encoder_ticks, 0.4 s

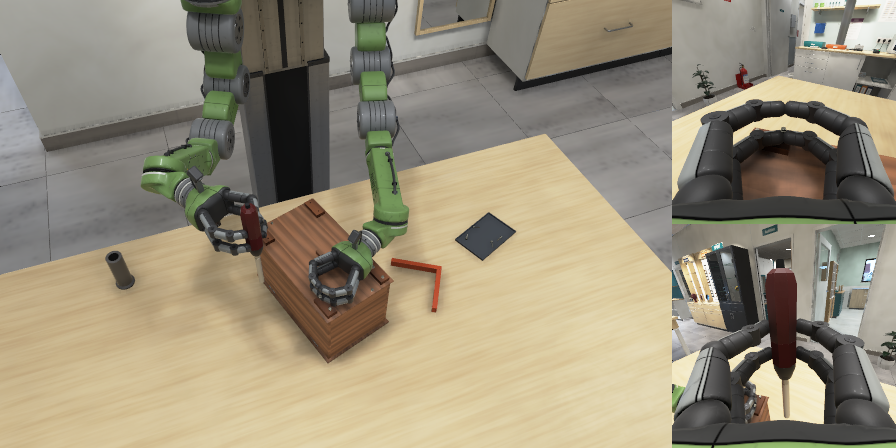R joints 28 -4 66 62 94 -72 58, 679 -277 1197, 87 50 7, 50 -87 -3, 23, tips 18 -20 145, 18 19 145, -18 19 145, -18 -20 145. L joints -16 18 42 30 96 -52 20, 707 -164 979, 49 -86 -10, -87 -50 2, 0, tips 18 7 130, 18 -6 129, -18 -7 130, -18 7 130. Torso joints 668. Base. Camera 1341 -361 1988, -61 23 -76, 34 94 0
2367,2004,2799,2754,3118,1224,2713,23,18,-20,145,18,19,145,-18,19,145,-18,-20,145,1866,2254,2521,2393,3137,1459,2280,0,18,7,130,18,-6,129,-18,-7,130,-18,7,130,668,0,0,2048

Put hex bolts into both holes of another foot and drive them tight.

2367,2003,2800,2755,3118,1224,2714,8,18,3,134,17,-15,127,-19,-15,128,-19,14,128,1866,2253,2521,2394,3138,1459,2277,0,18,6,129,18,-5,128,-18,-5,129,-18,5,129,668,0,0,2048
